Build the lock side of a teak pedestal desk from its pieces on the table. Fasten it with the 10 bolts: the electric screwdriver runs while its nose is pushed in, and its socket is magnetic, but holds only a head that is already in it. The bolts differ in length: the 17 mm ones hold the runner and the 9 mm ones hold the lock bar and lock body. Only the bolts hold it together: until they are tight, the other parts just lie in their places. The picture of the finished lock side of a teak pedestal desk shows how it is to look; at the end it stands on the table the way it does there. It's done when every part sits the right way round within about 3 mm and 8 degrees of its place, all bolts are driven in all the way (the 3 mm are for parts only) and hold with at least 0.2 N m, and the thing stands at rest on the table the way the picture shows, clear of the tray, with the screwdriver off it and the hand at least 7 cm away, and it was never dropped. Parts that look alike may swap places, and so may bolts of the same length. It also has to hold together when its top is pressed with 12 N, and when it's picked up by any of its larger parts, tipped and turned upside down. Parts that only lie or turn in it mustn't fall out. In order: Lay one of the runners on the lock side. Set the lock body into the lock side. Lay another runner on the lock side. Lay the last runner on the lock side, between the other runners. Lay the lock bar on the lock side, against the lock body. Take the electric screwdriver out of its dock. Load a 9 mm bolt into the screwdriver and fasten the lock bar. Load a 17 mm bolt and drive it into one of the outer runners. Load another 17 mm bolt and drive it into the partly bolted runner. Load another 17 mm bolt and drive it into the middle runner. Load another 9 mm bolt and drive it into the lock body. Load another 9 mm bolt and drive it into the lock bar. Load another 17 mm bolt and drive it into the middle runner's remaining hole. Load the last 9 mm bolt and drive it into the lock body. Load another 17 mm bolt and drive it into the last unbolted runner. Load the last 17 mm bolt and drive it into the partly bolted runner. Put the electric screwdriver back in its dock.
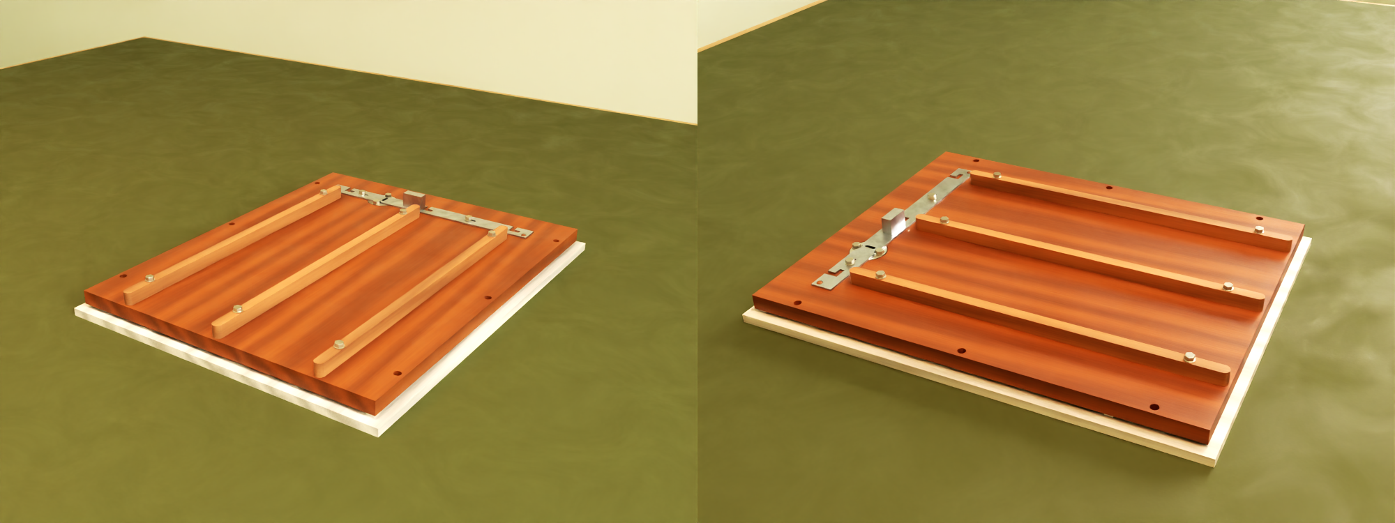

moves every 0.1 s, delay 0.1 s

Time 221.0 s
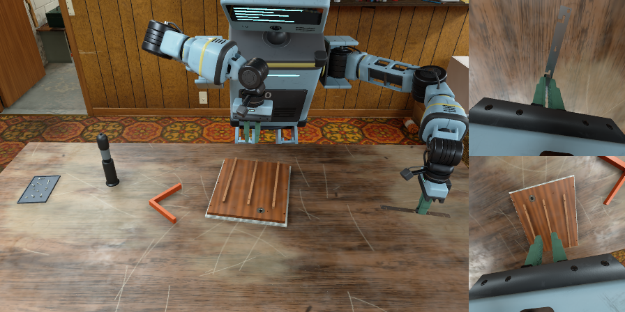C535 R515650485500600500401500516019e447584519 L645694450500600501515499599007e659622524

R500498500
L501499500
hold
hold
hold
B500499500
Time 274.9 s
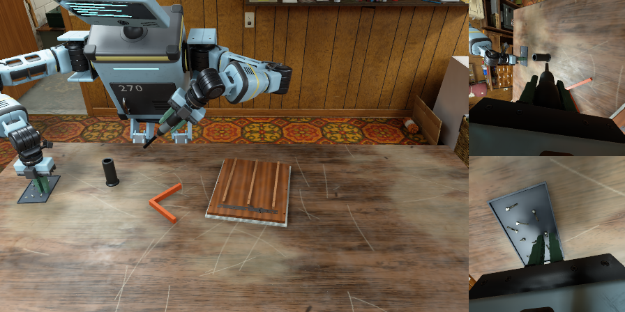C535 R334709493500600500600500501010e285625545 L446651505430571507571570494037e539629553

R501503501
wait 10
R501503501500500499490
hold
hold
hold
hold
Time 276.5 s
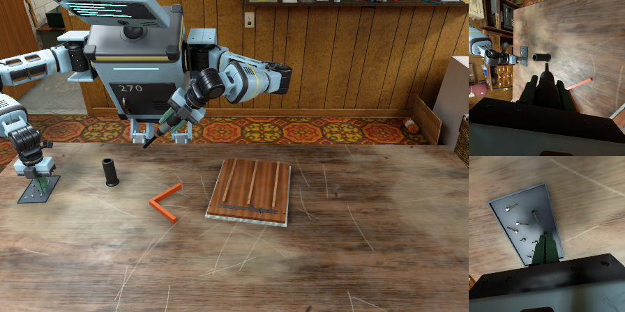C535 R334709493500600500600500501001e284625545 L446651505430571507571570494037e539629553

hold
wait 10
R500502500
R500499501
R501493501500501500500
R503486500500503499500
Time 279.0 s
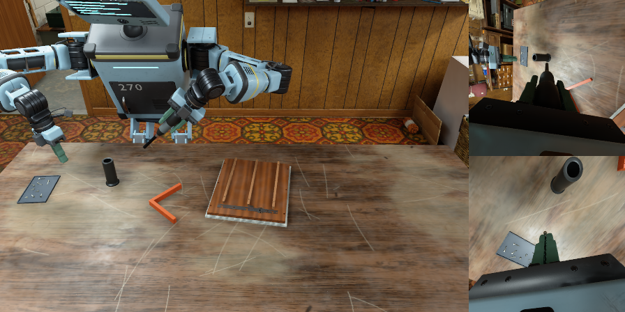C535 R363679499524597498571481432002e287614544 L446651505430571507571570494037e539628553

R550499509506523491500e519498483
R553500509507524491500
R554499509507524491500
R555500510508524490500e526499481
R554499510509524490500
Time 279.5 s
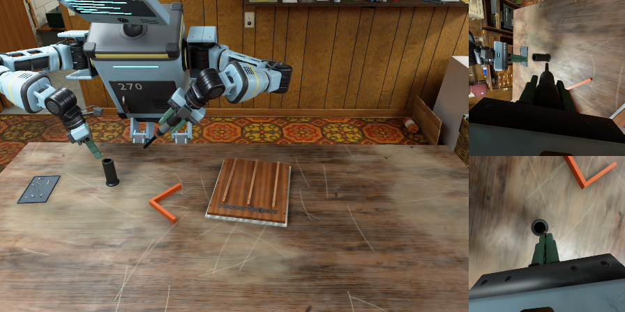C535 R392679504539592497531483406002e300613533 L446651505430571507571570494037e539628553

R553500510510524490500
R547499508509521491500
R540499508509518492500e524500488
R529499506507514494500 Le501499500
R519500504504509496500
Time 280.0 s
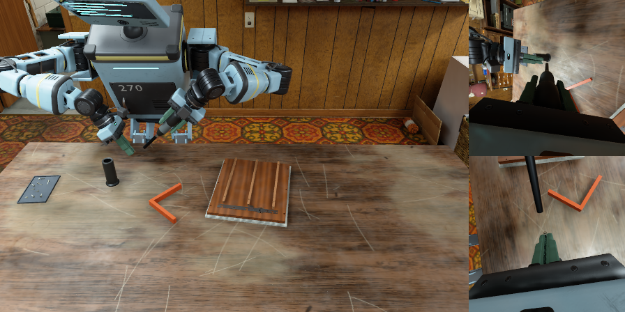C535 R416679509551586495492499400002e314614526 L446651505430571507571570494037e539628553

R509499501502504498500
R503500500
R500501500
hold
hold
hold
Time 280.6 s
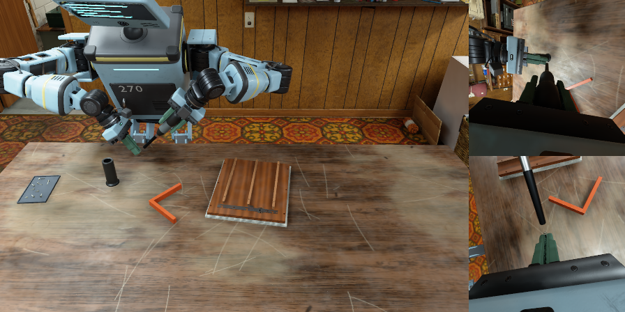C535 R418679509552585495490500400002e315614525 L446651505430571507571570494037e539628553

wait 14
R502498500
R504495500
R505493499
R506493499
R505494499
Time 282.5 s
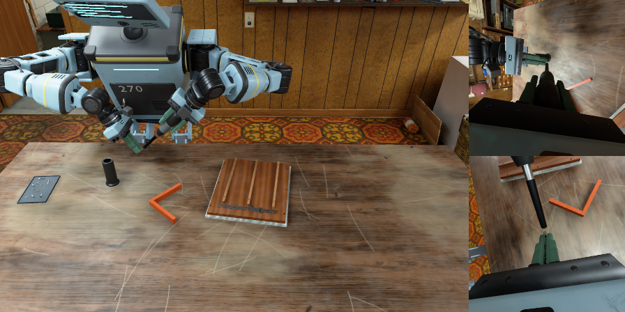C535 R420676509552585495490501400002e317613525 L446651505430571507571570494037e539628553

R504495499
R503496499
R502497499
R503497500
R504496500
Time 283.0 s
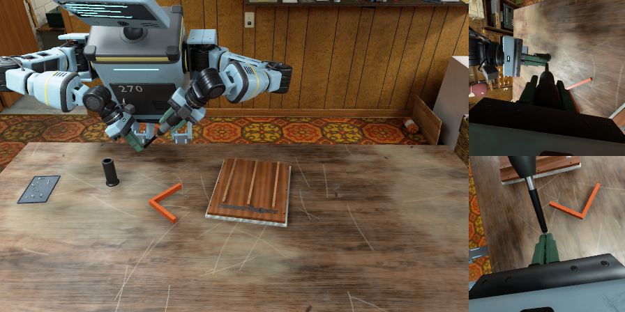C535 R421675508551586495490501401002e319612524 L446650505430571507571570494037e540628553

R505495500
R505495501
R505496501
R504496500
R503496499
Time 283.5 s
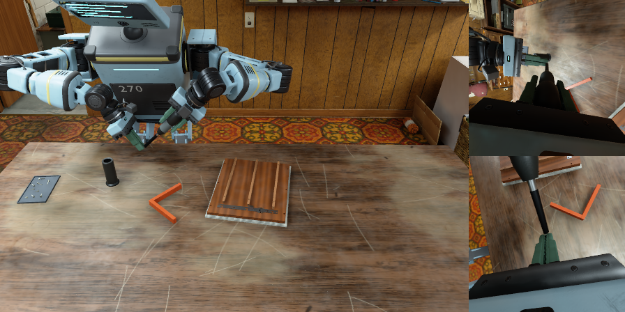C535 R422674508551586495490501401002e320612524 L446650505429571507570571494037e540628553

R502496499
hold
hold
R501499500
R499502501
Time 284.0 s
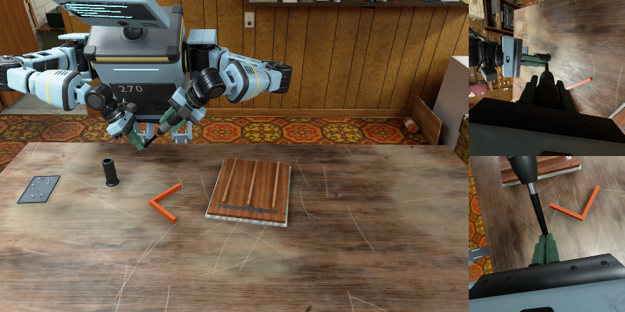C535 R422674508551586495490501401002e320612524 L446650505430571507571570494036e540628553

R499502501
hold
hold
hold
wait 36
R500500500500500500515
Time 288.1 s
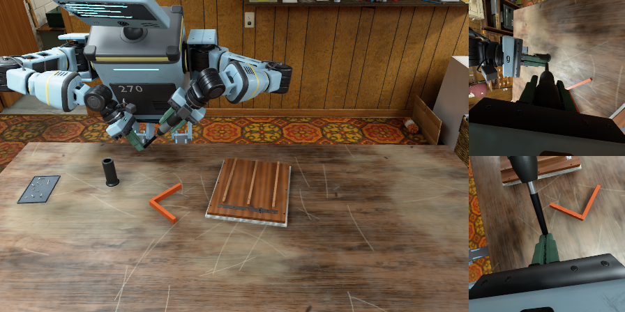C535 R422674508552585495490500400002e319612524 L446651505430571507571570494036e539628553

R500500500500500500505
R500500500500500500507
hold
R499500500
hold
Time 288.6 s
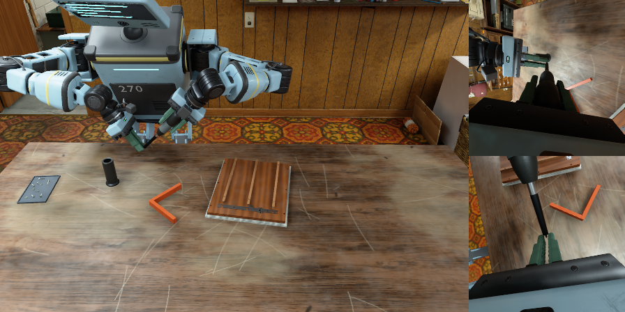C535 R422674508552585495490500400008e319612524 L446651505430571507571570494036e539628553

R499500500500500500504
R496500501 L502498500
R491501501499499500500 L505495499
R483501501497495502500 L511494496499500498500
R473501501496491504500e481497508 L519496491499500495500
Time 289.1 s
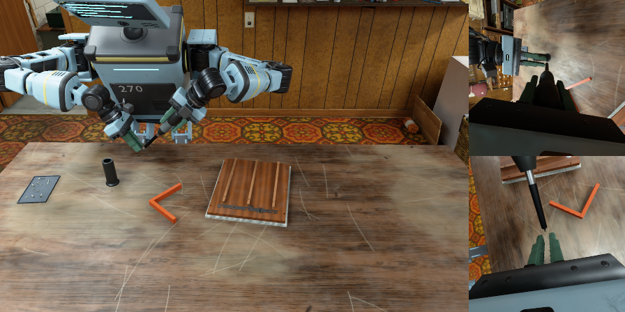C535 R418674509551586495493498400012e315613525 L448650505431572507572569494036e540627553

R464500499493486505500 L528499484499500491500
R457499499491481507500 L534503478499500487500
R450501499490478509500 L539510475499500484500
R447500498490476510500e469497520 L543513472498500482500
R449501498491476509500 L543514471497500482500
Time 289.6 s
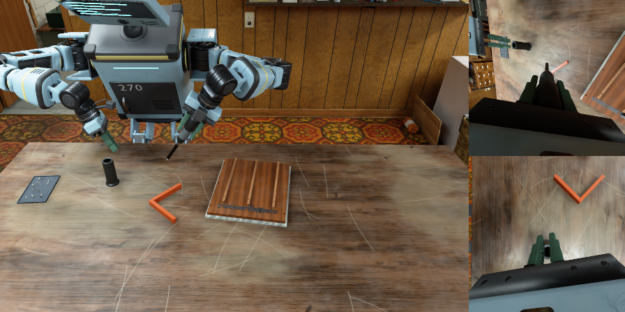C535 R393675508540591496530483406012e299612534 L467653493451587505587549492036e538624551

R452500498492476509500 L541512471497500482500
R450500498492476509500e476499521 L540512470498500482500
R447501498492475509500 L541513468498500481500e487492486
R446501498493474510500 L541514469498500482500
R447500496494473510500 L539512471497500483500
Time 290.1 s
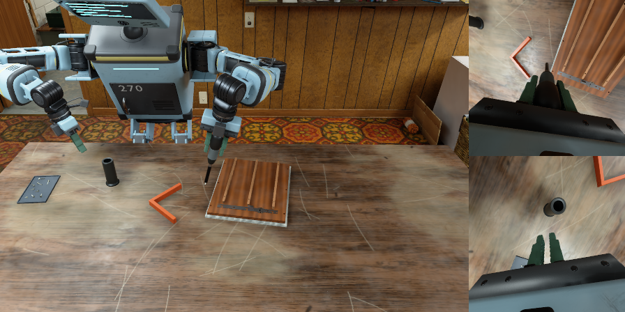C535 R366674506526596497571478433012e285611546 L490660476482598502598518491036e532620544

R448505497496473510500 L532515477498500485500
R450507497496473509500 L523511483498500489500
R456516498497472509500 L514510490499500493500
R463527498497472509500 L507508496
R471533497498475508500 L503504498
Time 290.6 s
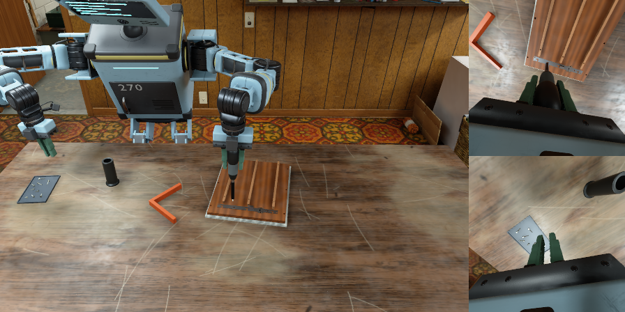C535 R340682505511599500597490480012e277616555 L501667469499600500600500491036e528621540

R478535498499478507500
R484533499499482506500e502507497 L499499500
R488529499499486505500
R493521499500491503500
R497514500
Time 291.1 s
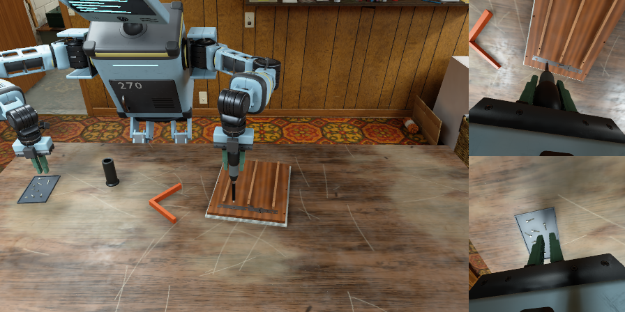C535 R332698504501600501599499511012e277621554 L501667468499600500600500491036e528620541

R499505499
hold
L500499500500500499500
hold
L500499500
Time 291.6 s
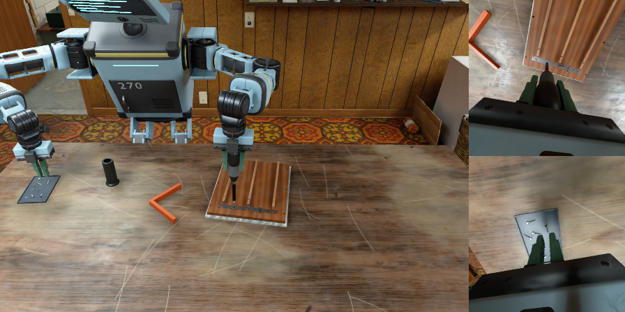C535 R332700504501600500599499511012e278622554 L501667468500600500600500491036e528620540

hold
hold
hold
hold
hold
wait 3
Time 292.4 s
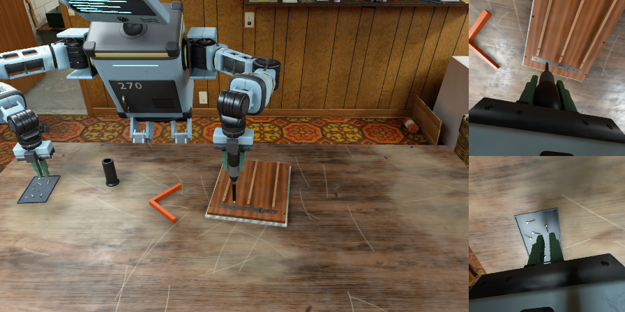C535 R332700504501600500599499511012e278621554 L501667468500600500600500491036e528620540

hold
hold
hold
hold
hold
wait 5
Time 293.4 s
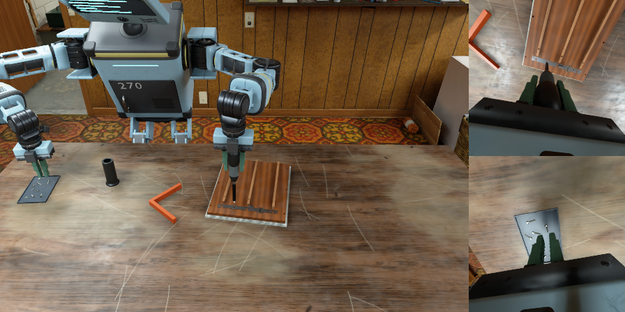C535 R332700504501600500599499511012e278621554 L501667468500600500600500491036e528620540

hold
hold
hold
hold
hold
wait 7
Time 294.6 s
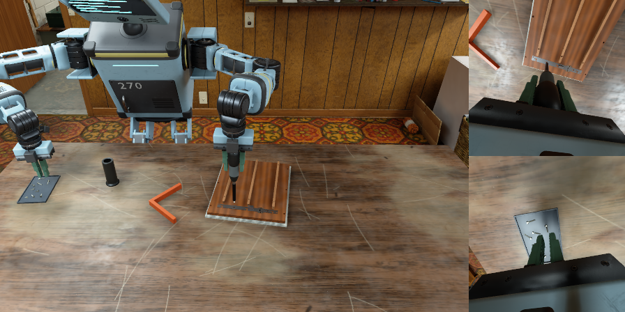C535 R332700504501600500599499511012e278621554 L501667468500600500600500491036e528620540

hold
hold
hold
hold
hold
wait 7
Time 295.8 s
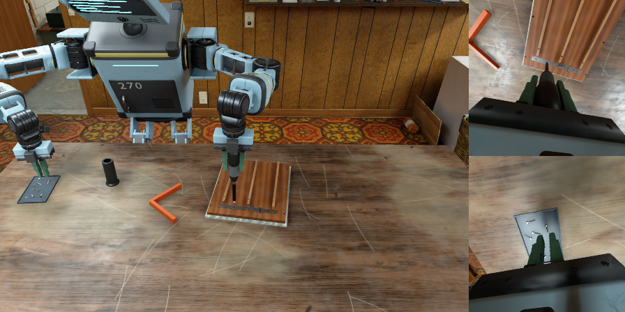C535 R332700504501600500599499511012e278621554 L501667468500600500600500491036e528620540

hold
hold
hold
R500501501
R500503501 L500500500
R500505500500499500500 L500501500
